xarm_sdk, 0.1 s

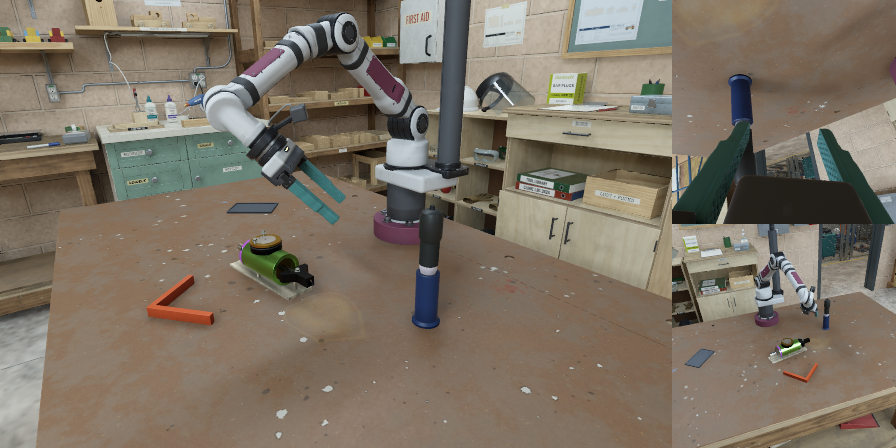R 331 189 190, -62 34 -71, -65 -73 21, 62. Camera 679 774 408, -48 -80 -35, -85 52 -3
arm.set_servo_cartesian([330.8, 189.0, 190.1, 163.2, 42.2, -53.2])
arm.set_gripper_position(657)

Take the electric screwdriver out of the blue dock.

arm.set_servo_cartesian([311.8, 223.1, 215.6, 169.0, 31.8, -39.1])
